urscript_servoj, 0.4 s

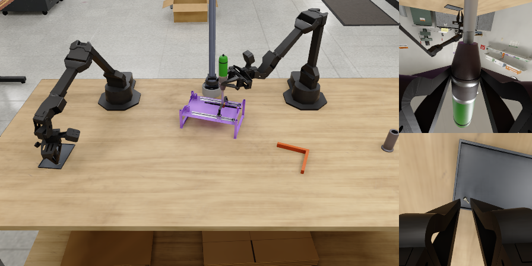R joints -18 36 75 0 69 -116, 540 -623 27, 0 0 -100, -99 -14 0, 15. L joints 64 2 132 1 -48 0, 279 32 234, 45 -89 8, 89 45 -1, 36. Camera 1519 -42 956, -78 -1 -63, -1 100 -1
servoj([-0.3097, 0.6240, 1.3060, 0.0015, 1.2118, -2.0243]) # right
rq_move(198) # right
servoj([1.1116, 0.0342, 2.3015, 0.0141, -0.8423, -0.0048]) # left
rq_move(115) # left

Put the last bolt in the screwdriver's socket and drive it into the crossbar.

rq_move(154) # left
